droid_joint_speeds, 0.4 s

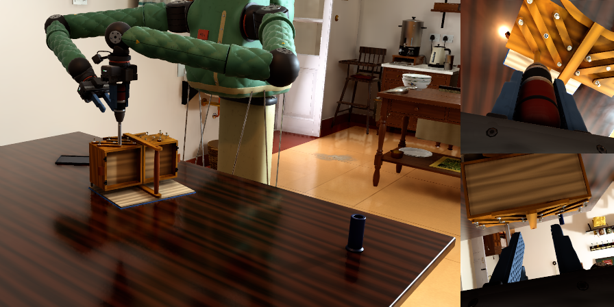R joints 79 53 -99 117 -71 27 139, 673 -46 238, 8 83 -56, -99 10 0, 33. L joints 75 40 -73 101 79 -98 149, 797 154 297, 0 0 -100, -100 0 0, 35. Torso joints 757. Camera 1955 1449 631, -78 -57 -27, -60 80 5

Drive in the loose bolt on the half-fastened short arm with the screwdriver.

[0.01, 0.00, 0.00, 0.01, 0.00, 0.01, 0.01, 0.70, 0.09, -0.02, -0.02, -0.02, 0.07, -0.03, 0.01, 0.77, -0.010]
